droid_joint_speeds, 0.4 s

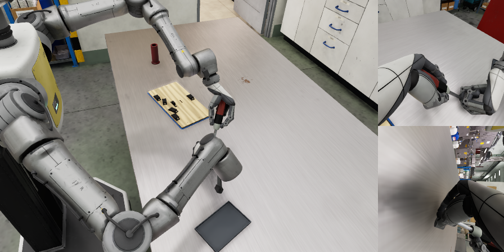R joints 34 56 -35 100 114 -62 -125, 614 -203 12, 53 52 -67, -70 71 0, 0, tips 19 45 123, 20 56 123, 7 48 69, -11 46 62. L joints 100 27 -106 88 100 -23 72, 661 -148 108, -41 -44 -80, -90 35 27, 19, tips 15 -30 134, 26 -65 134, 7 -66 134, -11 -47 60. Torso joints 627. Base. Camera 327 -848 794, 22 70 -67, 95 -30 0

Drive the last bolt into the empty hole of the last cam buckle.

[0.00, 0.00, 0.00, 0.00, 0.00, 0.00, 0.00, 1.00, 0.000, 0.000, 0.000, 0.000, 0.000, 0.000, 0.000, 0.000, 0.000, 0.000, 0.000, 0.000, 0.00, -0.03, -0.04, 0.01, -0.05, 0.04, 0.07, 0.96, 0.000, 0.000, 0.000, 0.000, 0.000, 0.000, 0.000, 0.000, 0.000, 0.000, 0.000, 0.000, 0.000, 0.000, 0.000, 0.000]
